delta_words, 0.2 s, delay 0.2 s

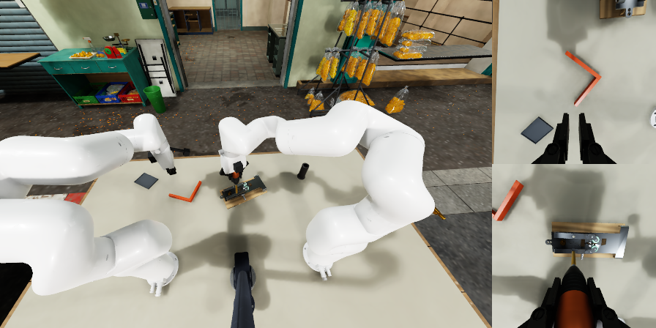R -48 593 447, 2 100 -1, 89 -1 45, 35. L -354 606 490, 0 100 0, 35 0 -94, 13. Camera 805, 0 76 65, 100 0 0

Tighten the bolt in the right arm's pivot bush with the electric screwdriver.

R down 3 close 15 L right 0
